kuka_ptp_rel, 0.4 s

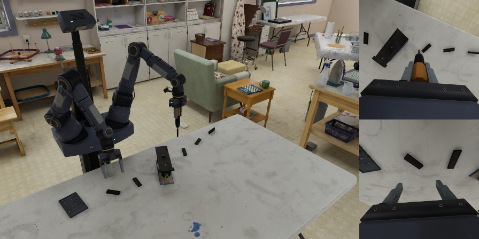R joints -36 47 -13 118 88 -23 -68, 461 -64 122, 46 -6 -89, 2 100 -6, 85. L joints -16 13 -43 96 -10 65 -7, 402 400 303, 0 0 -100, -25 97 0, 28. Torso joints 548. Base. Camera 1545 -437 1081, -70 52 -50, 59 81 1

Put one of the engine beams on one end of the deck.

R: PTP_REL {A1 -7.10, A2 13.22, A3 -2.58, A4 -6.01, A5 6.05, A6 -13.72, A7 28.30}
L: GRIP(0.0)
